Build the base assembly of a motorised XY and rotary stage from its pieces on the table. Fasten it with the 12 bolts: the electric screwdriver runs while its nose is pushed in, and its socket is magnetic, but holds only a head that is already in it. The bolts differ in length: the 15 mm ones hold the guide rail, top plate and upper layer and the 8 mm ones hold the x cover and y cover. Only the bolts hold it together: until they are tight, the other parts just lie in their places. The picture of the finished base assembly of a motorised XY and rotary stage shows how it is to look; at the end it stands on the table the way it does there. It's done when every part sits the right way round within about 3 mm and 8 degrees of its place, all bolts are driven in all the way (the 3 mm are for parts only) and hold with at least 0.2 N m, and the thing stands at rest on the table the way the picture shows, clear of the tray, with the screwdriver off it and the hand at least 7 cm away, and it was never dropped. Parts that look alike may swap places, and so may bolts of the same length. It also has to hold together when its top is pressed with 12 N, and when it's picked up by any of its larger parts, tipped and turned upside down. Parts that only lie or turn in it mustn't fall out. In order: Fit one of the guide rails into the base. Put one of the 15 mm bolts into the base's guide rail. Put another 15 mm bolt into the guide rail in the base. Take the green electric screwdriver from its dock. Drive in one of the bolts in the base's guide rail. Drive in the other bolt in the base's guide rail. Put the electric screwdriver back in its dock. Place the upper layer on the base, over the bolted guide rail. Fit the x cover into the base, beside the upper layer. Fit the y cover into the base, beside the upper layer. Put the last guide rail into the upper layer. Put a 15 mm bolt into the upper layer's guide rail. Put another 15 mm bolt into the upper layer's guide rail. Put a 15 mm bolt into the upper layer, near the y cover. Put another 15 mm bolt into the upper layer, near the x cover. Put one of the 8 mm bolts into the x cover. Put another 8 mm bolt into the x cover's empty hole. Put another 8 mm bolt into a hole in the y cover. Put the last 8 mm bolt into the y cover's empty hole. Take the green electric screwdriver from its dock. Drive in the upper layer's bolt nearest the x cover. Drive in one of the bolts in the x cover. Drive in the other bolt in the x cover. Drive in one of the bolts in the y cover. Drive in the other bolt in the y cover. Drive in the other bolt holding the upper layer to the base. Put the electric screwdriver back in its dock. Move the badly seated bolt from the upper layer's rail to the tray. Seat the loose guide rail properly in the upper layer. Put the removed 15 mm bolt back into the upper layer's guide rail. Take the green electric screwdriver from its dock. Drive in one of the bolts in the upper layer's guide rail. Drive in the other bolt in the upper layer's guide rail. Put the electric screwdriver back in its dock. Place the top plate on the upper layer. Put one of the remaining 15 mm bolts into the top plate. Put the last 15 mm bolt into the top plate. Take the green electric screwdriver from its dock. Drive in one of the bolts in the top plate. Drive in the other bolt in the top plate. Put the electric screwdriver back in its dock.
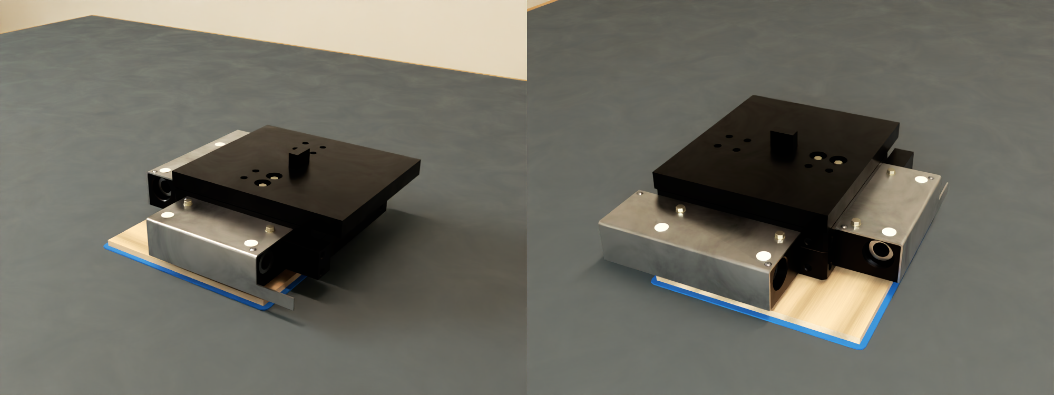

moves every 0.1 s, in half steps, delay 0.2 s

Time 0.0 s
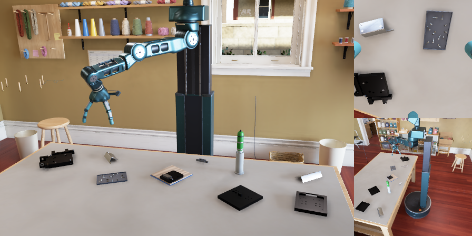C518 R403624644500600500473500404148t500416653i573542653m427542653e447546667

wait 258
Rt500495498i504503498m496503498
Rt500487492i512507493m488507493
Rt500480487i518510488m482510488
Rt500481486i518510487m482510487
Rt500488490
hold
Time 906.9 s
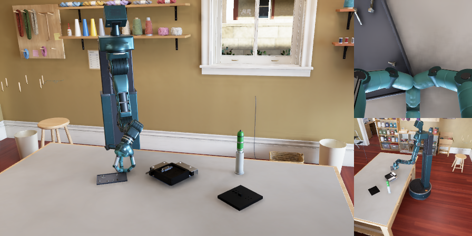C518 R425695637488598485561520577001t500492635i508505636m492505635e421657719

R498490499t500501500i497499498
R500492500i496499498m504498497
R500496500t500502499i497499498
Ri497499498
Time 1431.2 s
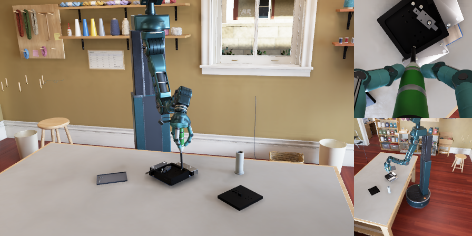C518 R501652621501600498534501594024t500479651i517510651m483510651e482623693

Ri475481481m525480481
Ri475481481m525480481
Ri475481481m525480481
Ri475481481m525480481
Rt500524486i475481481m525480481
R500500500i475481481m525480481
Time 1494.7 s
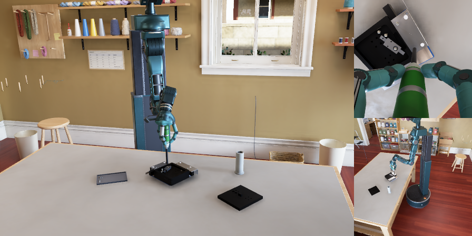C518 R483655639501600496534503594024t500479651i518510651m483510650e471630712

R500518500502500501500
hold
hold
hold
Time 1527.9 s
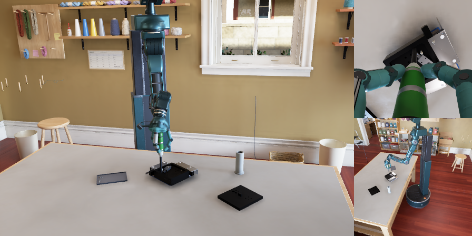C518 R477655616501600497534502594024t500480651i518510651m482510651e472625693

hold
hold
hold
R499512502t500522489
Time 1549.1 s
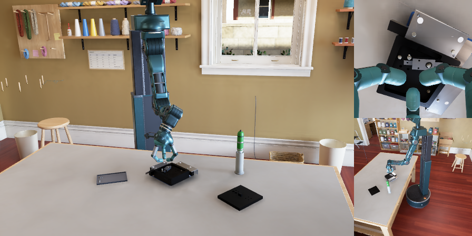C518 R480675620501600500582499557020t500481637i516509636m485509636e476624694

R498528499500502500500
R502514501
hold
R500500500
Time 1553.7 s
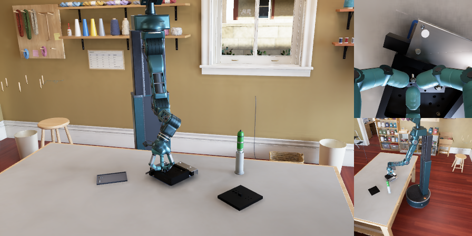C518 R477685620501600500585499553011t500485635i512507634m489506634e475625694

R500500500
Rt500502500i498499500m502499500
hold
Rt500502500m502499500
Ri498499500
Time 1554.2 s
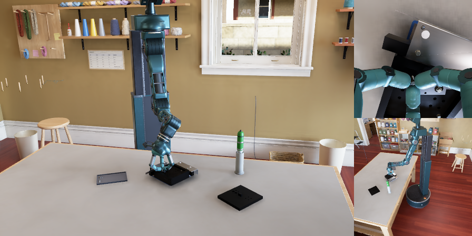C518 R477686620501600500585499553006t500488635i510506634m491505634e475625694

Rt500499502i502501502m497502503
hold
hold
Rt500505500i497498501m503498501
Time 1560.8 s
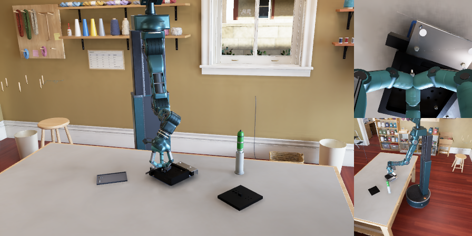C518 R477681621500600501585499553003t500490636i508505636m491505636e475625694

hold
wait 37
R500502500t500501500m501500500
R501508498t500503498i497498498m503498498
R501514498t500504498i496498497m504497497
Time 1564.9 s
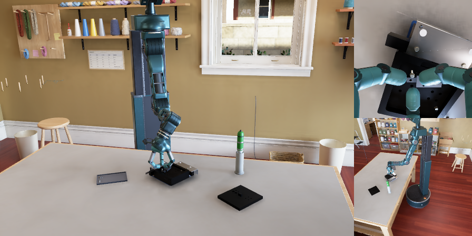C518 R477682621500600501585499553019t500481637i516509637m484509637e475625694

R501516498i496497497m504498497
R500514500i498499499m502499499
R500512500t500501500i498499500m502499500
R500512500t500501500m502499500
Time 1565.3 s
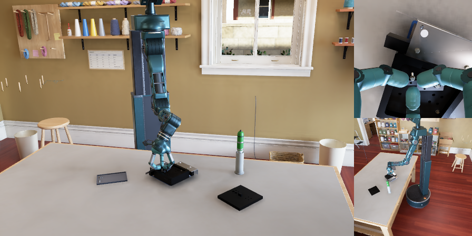C518 R477684621500600501585499553012t500485635i512507634m488507634e475625693

Rt500502500i498499500
Rm502499500
Rt500502500i498499500m502499500
Rt500502500
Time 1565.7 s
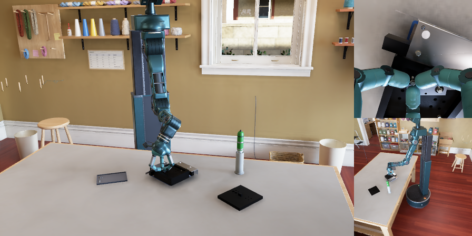C518 R477686620500600501585499553008t500486635i510506634m490506634e475624693

Rt500499501i502501502m498501502
hold
Rt500499501i502501502
Rt500503501i498499501m502499501
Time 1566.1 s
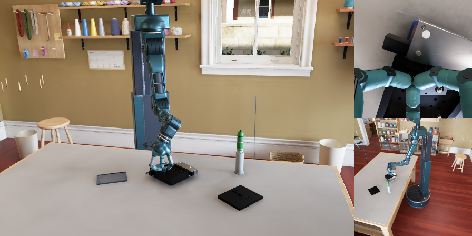C518 R477686620500600501585499553006t500488635i510506635m491505635e475624693

Rt500504501i496498501m504498501
Rt500505500
Rt500505500i496497500
Rt500501499i498499498m502499498
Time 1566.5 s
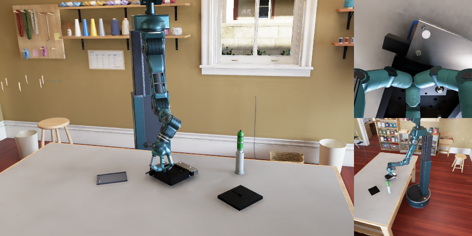C518 R477686620500600501585499553003t500490637i509505637m491505637e475624693

Rt500502497i495497495m505497495
hold
Rt500504497i494497496m506497496
Rt500504499
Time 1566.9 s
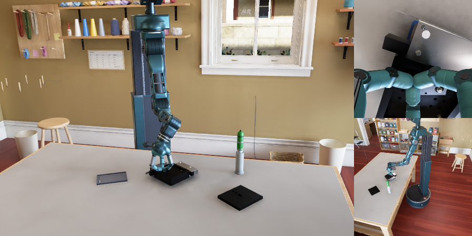C518 R477686620500600501585499553001t500491636i508504636m492504636e475624693

hold
hold
Ri495497497m504497498
hold
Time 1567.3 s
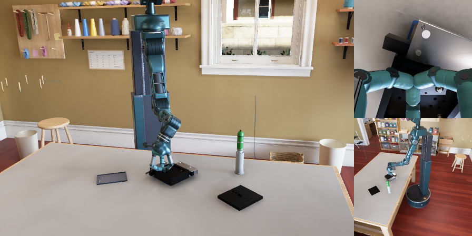C518 R477686620500600501585499553000t500492636i507504636m493504636e475624693

hold
hold
hold
R500502500
R500500500
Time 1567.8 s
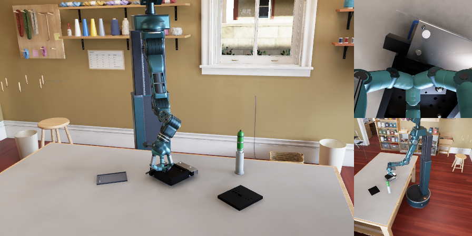C518 R477686620500600501585500553000t500492636i507504636m493504636e475624693

R500498500
R500496500
R500492500
R500486500
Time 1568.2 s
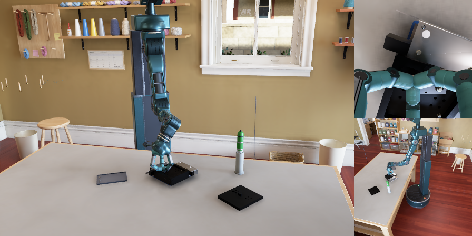C518 R477685620500600501585499553000t500492636i507504637m493504636e475625693

R500482500
R500478500t500503497
R500474500m504498496
R500472500
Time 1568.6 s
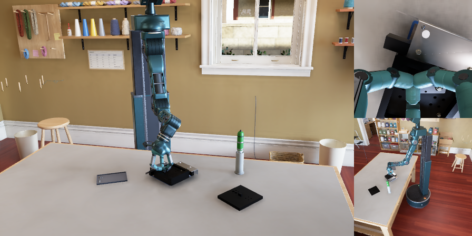C518 R477685620500600501585499553000t500492638i507504638m493504638e475625693

Rt500505496i494497495m506497495
hold
R498492499i493496495m507496495
Ri493496494m507496494
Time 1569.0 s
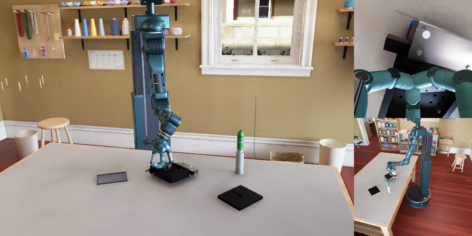C518 R477682620500600501585499553000t500494636i507504638m493504638e475625693

Rm508496493
Rt500503499m507496494
hold
hold
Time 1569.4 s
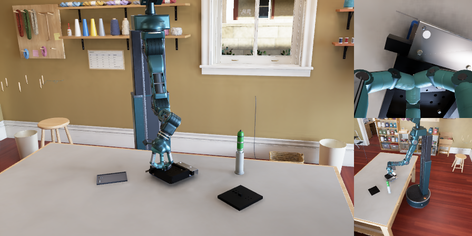C518 R477682620500600501585499553000t500494636i507504639m493504639e475625693

Rm507496493
hold
hold
hold
hold
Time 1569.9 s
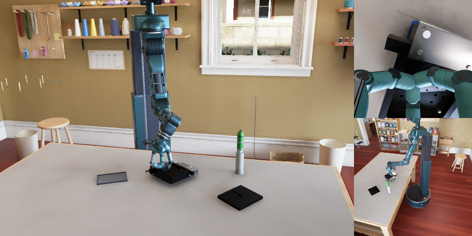C518 R477682620500600501585500553000t500494636i507504639m493504639e475625693

Rm508496493
Rm508496493
Rm508496493
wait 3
Ri492496492m508496492
Rt500502499i492496492m508496492
Ri492496492m508496492
Ri492496492m508496492
Rt500504498i492496493m508496493
Rt500504497m508496493
Rt500504498m508496493
Rm508496493
Rm508496493
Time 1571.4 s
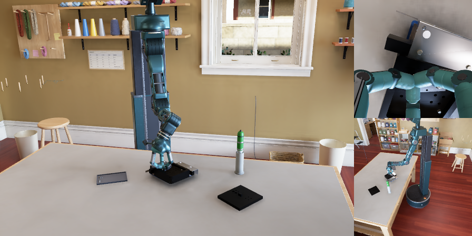C518 R477682620500600501585499553000t500494637i507504639m494504639e475625693

Rm508496493
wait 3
Ri492496492
Rm508496492
Rt500503498m508496492
Rm508496492
Rm508496492
Rm508496492
Rm508496492
Ri492496492m508496492
Ri492496492m508496492
Ri492496492m508496492
Ri492496492m508496492
Ri492496492m508496492
Ri492496492m509496492
Ri492496492m509496492
Ri492496492m509496492
Rt500502499i492495492m509496492
Rm509496492
Rm509496492
Rt500504497i492496493m508496493
Rm508496493
Rt500503497i492496492m508496492
Rt500503498m508496492
Rm508496492
Rm508496492
Rm508496492
Rm508496492
Ri492495492m509496492
Rm509496492
Rt500502499m509496492
Rm509496492
Rm509496492
Rt500504497i492496493m508496493
Rm508496493
Rt500503498i492495492m508496492
Rm508496492
Rm508496492
Rm508496492
R499492502m508496492
R499494502m508496492
R499496502m508496492
R499498502m508496492
R501498503m508496492
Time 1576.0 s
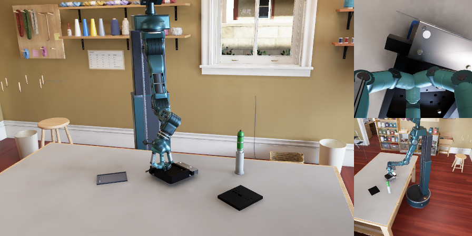C518 R477683620500600501585500553000t500494637i507504639m494504639e475625693

Rm508496492
R503496503m508496492
R501498503m508496492
R501498503m508496492
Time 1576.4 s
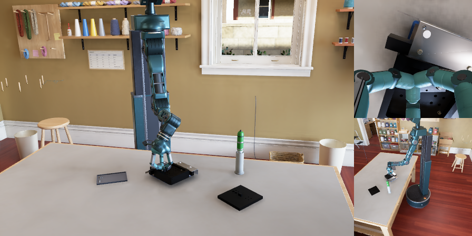C518 R477684620500600501585499553000t500494637i507504639m494504639e475625693

R504498501m508496492
R504498501m508496492
Rt500503498i492495492m508496492
R501498503m508496492
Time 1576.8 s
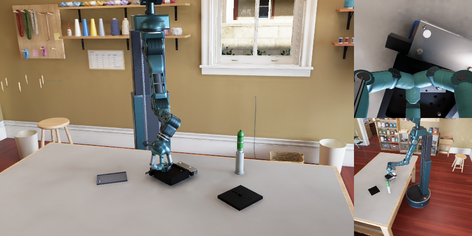C518 R477685620500600501585500553000t500494638i506504639m494504639e475625693

R501500503m508496492
hold
R503502503
R503504503
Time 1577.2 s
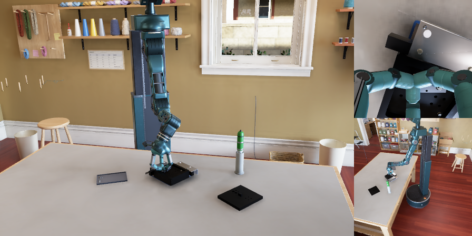C518 R477685620500600501585500553000t500494638i506504638m494503638e475625693

hold
hold
R502506501
hold
R503506503
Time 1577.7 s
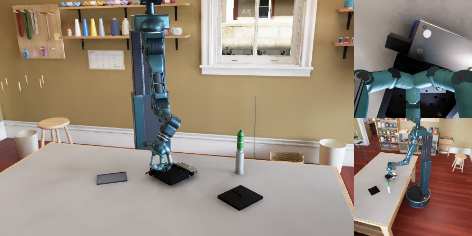C518 R477685620500600500585500553000t500494637i506504638m494503638e475624693

hold
hold
hold
Ri492495493
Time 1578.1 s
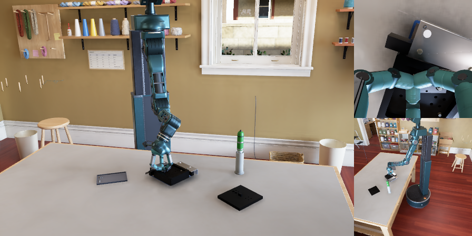C518 R477685620500600500585500553000t500494637i506504638m494503638e475624693

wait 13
Ri493495493
Ri493495493
Ri493495493
Ri493495493
Ri493495493
Ri493494494
Ri493494494
Ri493494494
Ri493494494
Ri493494494
Ri493494494
Ri493494494
Ri493494494
Ri493494494
Ri493494494
Ri493494494
Ri493494494
Ri493494494
Ri493494494
Ri493494494
Ri493494494
Ri493494494
Ri493494494
Rt500502499i496497497m504497497
Rt500500499i499500500m501500500
Rt500499500i501500500m499501500
Rt500498500i502501500m498501500
R501506503t500497500i503501500m497502500
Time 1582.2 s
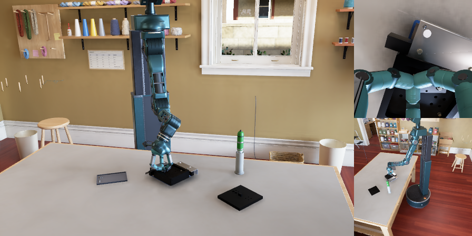C518 R477685620500600500585500553000t500493637i507504638m494503638e475624693

Rt500496500i503502500m496502500
Rt500495501i505503501m495503501
Rt500497501
Rt500497500i507504501m493504501
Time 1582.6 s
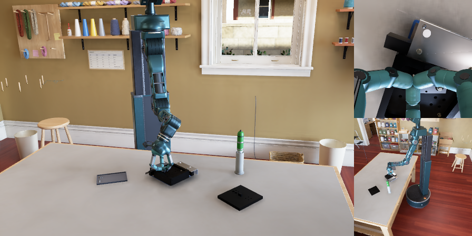C518 R477685620500600501585499553001t500490636i508504636m493504636e475624693

Ri504502501m497502500
R500496500t500496499i503502499m497502499
R500492500i501500499
R500490500t500496500i502501499m497502499
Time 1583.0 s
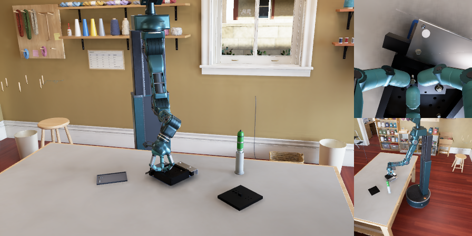C518 R477686620500600501585499553013t500486637i514508637m487508637e475625693

R500488500m498501500
R498490499
R498494499
hold
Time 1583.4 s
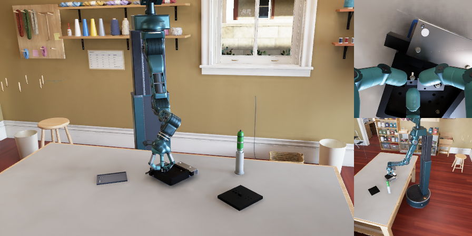C518 R477683620500600501585499553019t500482636i515509636m484509636e475625693

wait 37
R500502500t500501500i499500500m501500500
R500506500t500503498i497498498m503498498
R500508500t500504498i496498497m504498497
R500508500i496498498m504498498
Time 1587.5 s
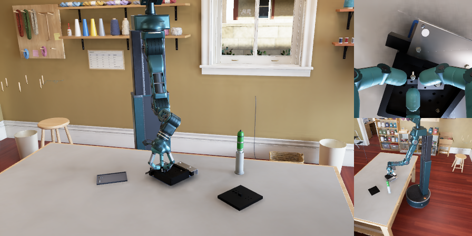C518 R477683620500600501585499553019t500482637i516509636m484509636e475625693

R500508500
Rt500501500i498499500m502499500
Rt500502500
Ri499499500m502499500
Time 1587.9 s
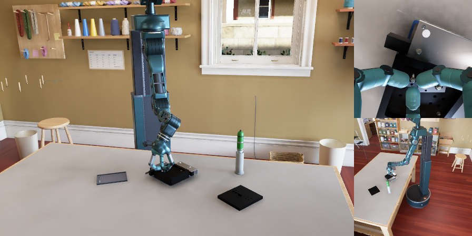C518 R477685620500600501585499553011t500486635i512507634m488507634e475625693

Rt500502500i498499500
Rt500502500m502499500
Ri498499500
Rt500500501i501500502m499500502
Rt500503501i498499502m502499502
Rt500503502
Rt500504501i497498501m504498501
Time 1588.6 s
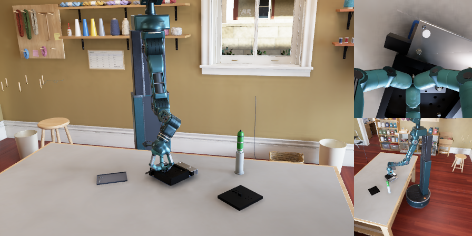C518 R477685620500600501585499553005t500489635i509505635m491505635e475625693

Rt500504500i496498500m504498500
Rt500501499i499499499m501499499
Rt500503498i496498497m504498497
Rm504498496
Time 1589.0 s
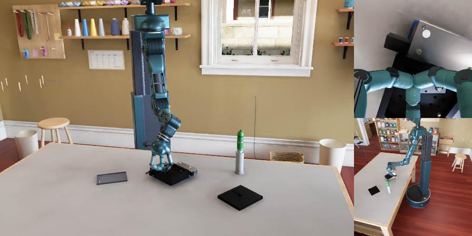C518 R477685620500600501585499553000t500492637i508504637m493504637e475625693

hold
hold
hold
Rt500503498
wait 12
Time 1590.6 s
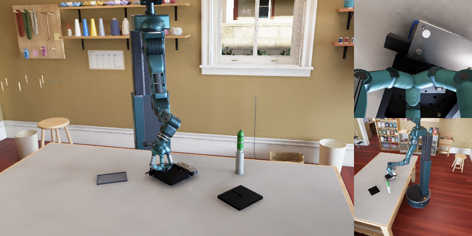C518 R477685620500600501585499553000t500492637i508504637m493504637e475625693

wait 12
R500500500500490500500
R500500500500478500500
R500500500500470500500
R498500499500468500500
R498500499499468497500
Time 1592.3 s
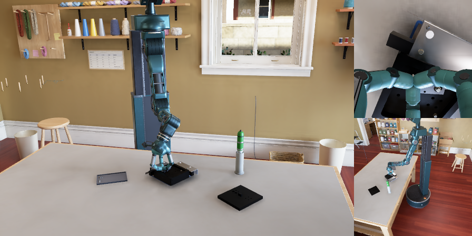C518 R477685620500600501579499561000t500492637i508504637m493504637e475625694

R500500500499468497500
R500500500500468500500
R500500500500466500500
R499500502500468500500
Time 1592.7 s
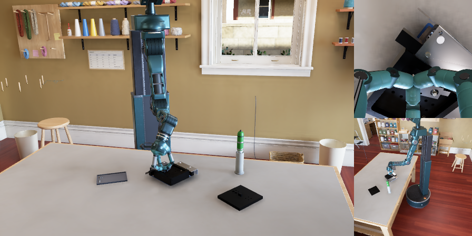C518 R477685620501600501563499578000t500492637i508504637m493504637e473626698

R500500500498478499500
R500500500498490499500
hold
hold
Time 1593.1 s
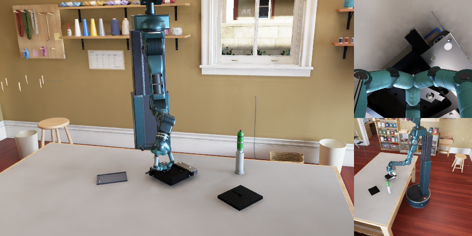C518 R477685620501600500547499588000t500492637i508504637m493504637e472627700

hold
Rt500502499i498499499m502499499
Rt500500499i499500500m501500500
Rt500499500i501501500m499501500
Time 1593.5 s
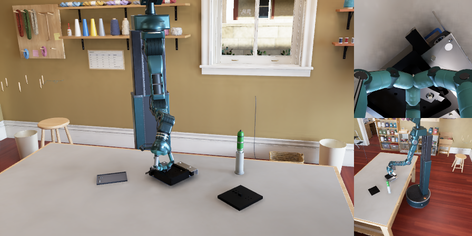C518 R477685620501600500547499588000t500492637i508504637m493504637e472628701

Rt500497500i502501500m498501500
hold
hold
hold
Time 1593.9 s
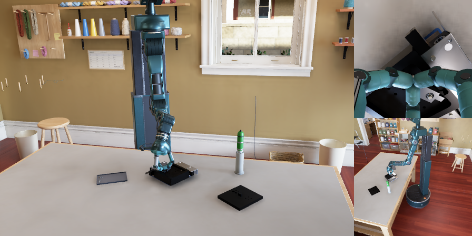C518 R477685620501600500547499588003t500490637i509505637m492505637e472628701

hold
hold
hold
hold
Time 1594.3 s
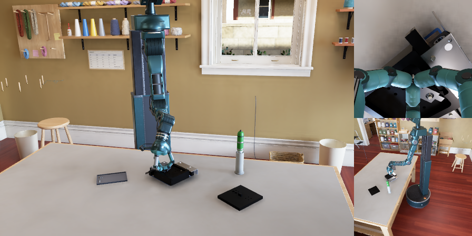C518 R477685620501600500547499588005t500489637i509505637m491505637e472628701

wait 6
R500500500500510500500
R500500500500532500500
R500500500500554500500
R500500500502564501500
